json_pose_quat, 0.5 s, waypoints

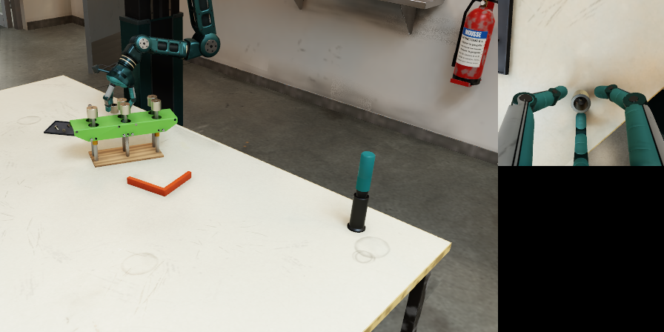R -3 -288 784, -19 -18 -97, -27 95 -13, 50, tips 0 -34 152, 29 17 152, -29 17 152. Base. Camera 1596 -1465 1572, -56 69 -46, 76 65 5
{"arm": {"position": [-0.003, -0.288, 0.784], "rotation": [0.105, 0.128, -0.983, 0.078], "gripper": 0.050, "thumb": [0.000, -0.034, 0.152], "index": [0.029, 0.017, 0.152], "middle": [-0.029, 0.017, 0.152]}, "base": [0.000, 0.000, 0.000]}

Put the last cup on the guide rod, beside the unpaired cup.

{"arm": {"gripper": 0.013, "thumb": [0.000, -0.020, 0.153], "index": [0.018, 0.010, 0.153], "middle": [-0.017, 0.010, 0.152]}}
